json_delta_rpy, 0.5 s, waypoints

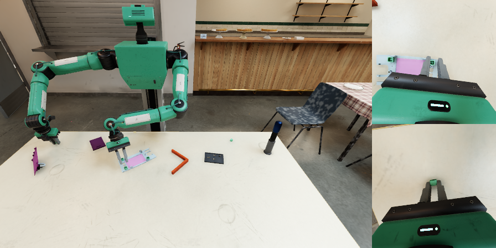R 441 -559 776, -26 -2 -97, -9 100 1, 16. L 653 -47 827, 44 26 -86, 50 -86 -1, 19. Base. Camera 1297 273 1510, -83 2 -56, 1 100 1

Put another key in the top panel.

{"right": {"position": {"x": -0.1, "y": -0.3, "z": 11.4}, "rotation": {"roll": -0.1, "pitch": -0.1, "yaw": 0.0}, "grip": 0.00}, "left": {"position": {"x": 0.1, "y": -0.1, "z": 12.1}, "rotation": {"roll": 0.0, "pitch": -0.1, "yaw": 0.0}}, "base": {"forward": -0.5, "left": 0.6, "turn_left": 0.0}}
